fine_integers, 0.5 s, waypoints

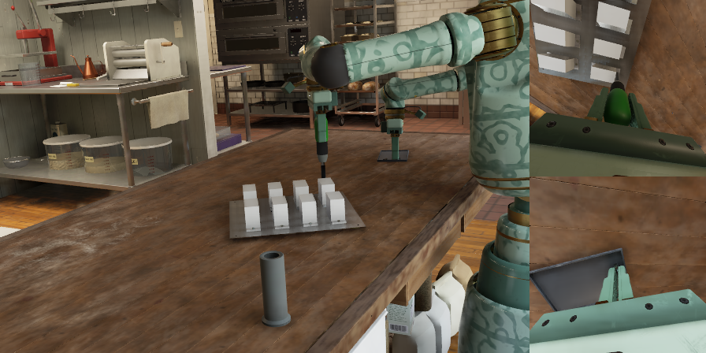R 471 -320 17, -4 14 -99, -29 95 14, 5. L 500 155 176, 1 0 -100, 57 -82 0, 34. Base. Camera -202 1546 476, 52 -82 -25, -85 -52 -7
47102,-31973,1709,4606,-30798,-2232,451,50042,15488,17605,29972,9396,116,3398,0,0,0

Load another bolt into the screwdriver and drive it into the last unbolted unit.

46772,-32045,1469,4610,-31053,-685,724,50041,15548,17165,29984,9403,100,91,-2,1,-1
